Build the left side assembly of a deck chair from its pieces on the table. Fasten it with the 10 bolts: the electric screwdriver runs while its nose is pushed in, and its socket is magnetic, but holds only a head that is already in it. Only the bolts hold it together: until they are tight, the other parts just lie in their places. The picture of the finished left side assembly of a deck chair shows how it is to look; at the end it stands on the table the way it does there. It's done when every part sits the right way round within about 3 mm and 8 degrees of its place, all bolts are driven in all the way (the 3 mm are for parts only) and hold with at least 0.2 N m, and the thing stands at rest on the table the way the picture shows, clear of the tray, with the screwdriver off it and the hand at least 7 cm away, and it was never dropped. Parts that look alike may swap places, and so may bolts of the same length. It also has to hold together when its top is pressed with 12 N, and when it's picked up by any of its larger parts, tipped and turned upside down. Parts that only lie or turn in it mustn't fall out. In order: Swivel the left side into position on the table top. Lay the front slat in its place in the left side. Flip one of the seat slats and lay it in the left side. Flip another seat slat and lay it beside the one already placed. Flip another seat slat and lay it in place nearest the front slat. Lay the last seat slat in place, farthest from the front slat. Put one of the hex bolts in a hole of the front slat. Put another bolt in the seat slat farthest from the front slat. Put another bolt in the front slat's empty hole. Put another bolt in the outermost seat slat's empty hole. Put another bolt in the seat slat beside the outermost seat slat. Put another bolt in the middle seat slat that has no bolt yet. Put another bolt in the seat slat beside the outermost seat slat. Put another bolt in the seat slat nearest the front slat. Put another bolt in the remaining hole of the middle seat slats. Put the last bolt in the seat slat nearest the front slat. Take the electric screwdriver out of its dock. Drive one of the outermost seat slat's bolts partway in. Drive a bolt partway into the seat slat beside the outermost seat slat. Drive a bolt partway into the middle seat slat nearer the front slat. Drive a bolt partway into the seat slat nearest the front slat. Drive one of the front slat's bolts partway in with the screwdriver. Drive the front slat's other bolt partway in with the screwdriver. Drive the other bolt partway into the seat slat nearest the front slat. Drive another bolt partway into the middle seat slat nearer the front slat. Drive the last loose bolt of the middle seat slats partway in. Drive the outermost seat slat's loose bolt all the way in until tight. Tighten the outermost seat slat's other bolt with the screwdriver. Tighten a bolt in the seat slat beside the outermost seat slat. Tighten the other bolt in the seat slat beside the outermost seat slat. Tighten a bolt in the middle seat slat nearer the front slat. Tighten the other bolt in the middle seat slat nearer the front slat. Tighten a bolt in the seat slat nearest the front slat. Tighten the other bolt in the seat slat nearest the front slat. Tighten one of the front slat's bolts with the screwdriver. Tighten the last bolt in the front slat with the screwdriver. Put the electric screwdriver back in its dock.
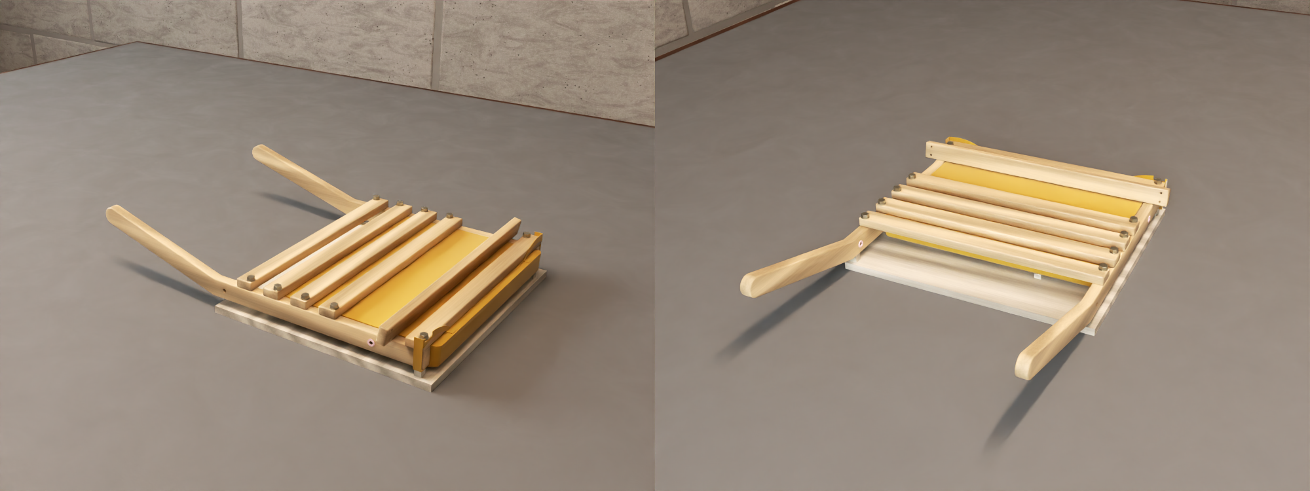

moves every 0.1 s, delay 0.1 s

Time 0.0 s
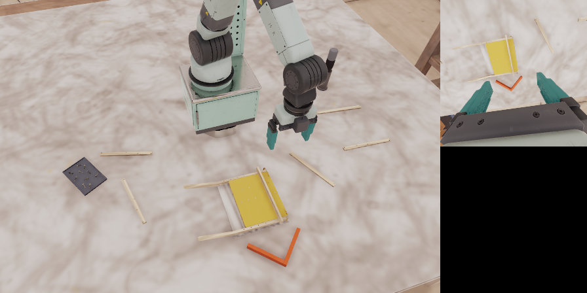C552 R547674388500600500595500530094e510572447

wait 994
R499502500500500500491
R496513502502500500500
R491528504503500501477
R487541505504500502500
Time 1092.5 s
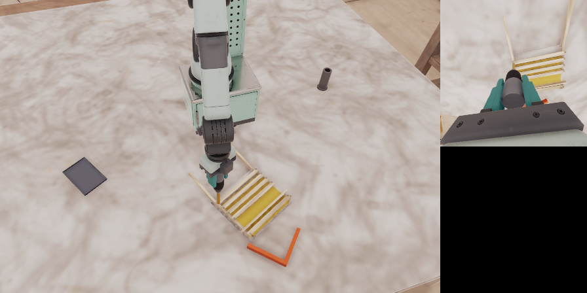C552 R499706377500600501574500568036e493582425

R498507498
R499503499
R500496500
R500496501
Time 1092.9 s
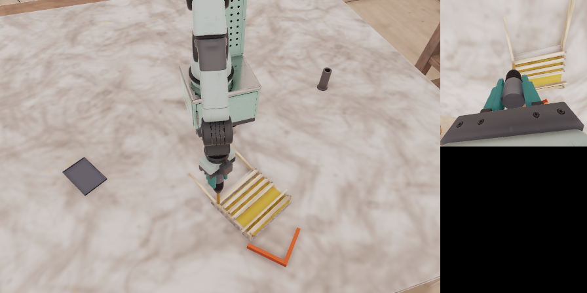C552 R498707377500600501574499568036e493582425

hold
R499503499
R498507499
R499504500
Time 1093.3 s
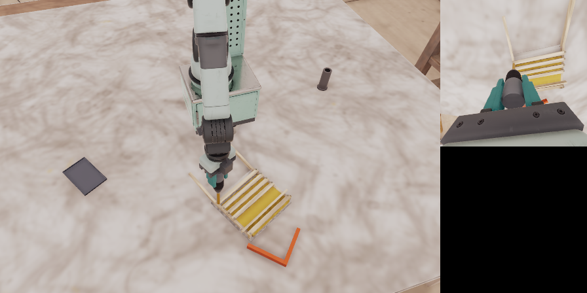C552 R498707377500600501574499568036e493582424

R500497501
R501496502
hold
R499503500
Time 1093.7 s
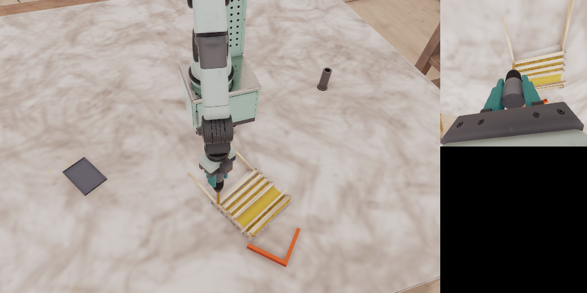C552 R498706377500600500574500568036e493582425

R497507499
R498503499
R500497501
R501497502
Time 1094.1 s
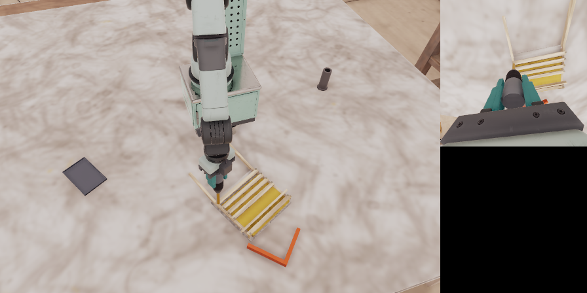C552 R498707377501600501573499568036e492583424

R500499501
R498503499
R497507498
R499503499
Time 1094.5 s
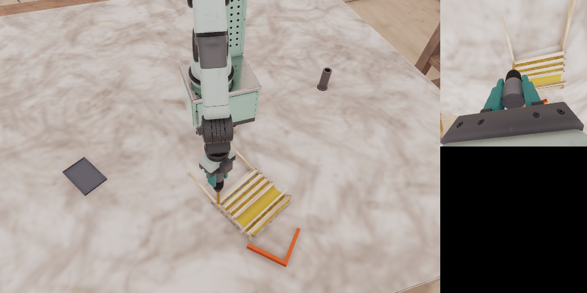C552 R498707377501600501573499568036e492583424

R501497501
R501497502
R500499501
R499503499
